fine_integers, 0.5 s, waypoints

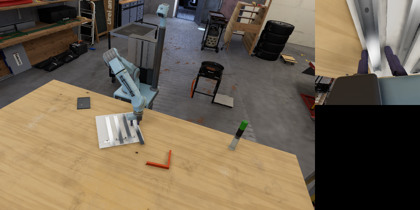R 461 240 781, 0 0 -100, 63 -78 0, 36. Base. Camera 1410 596 1691, -79 -19 -58, -32 94 12
46102,23969,78066,-29627,-10409,66,3632,0,0,0

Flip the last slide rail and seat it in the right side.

46097,23976,78058,-29611,-10397,82,0,-1,-5,0
